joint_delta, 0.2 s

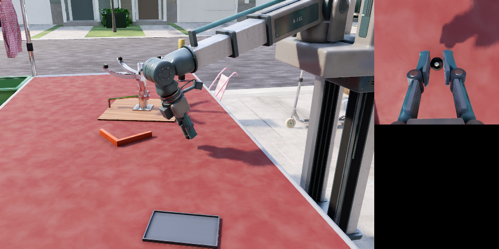R joints -22 76 120 120 0 -103 0, 584 219 55, -42 -17 -89, -39 92 0, 18. Torso joints 694. Base. Camera 783 1167 456, -19 -91 -36, -98 20 0

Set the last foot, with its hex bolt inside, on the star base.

R498500501501500500502496 B500520500
